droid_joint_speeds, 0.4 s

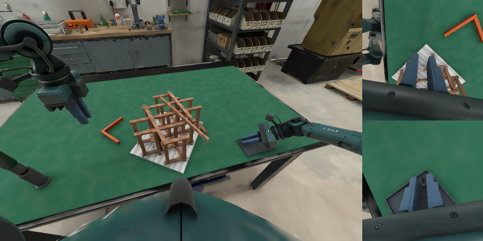R joints 66 58 -100 65 -28 56 -106, 498 -310 25, 15 76 -64, 98 -20 0, 14. L joints 132 61 -124 114 -71 86 146, 401 290 273, 1 0 -100, 99 17 1, 16. Torso joints 378. Base. Head 0 45. Camera 111 0 548, 71 0 -71, 0 -100 0

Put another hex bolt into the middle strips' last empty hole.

[-0.02, -0.01, 0.00, -0.02, 0.01, 0.00, -0.01, 0.87, 0.00, 0.00, 0.00, 0.00, 0.00, 0.00, 0.00, 0.85, 0.000, 0.000, 0.000, 0.000, 0.00, 0.00]
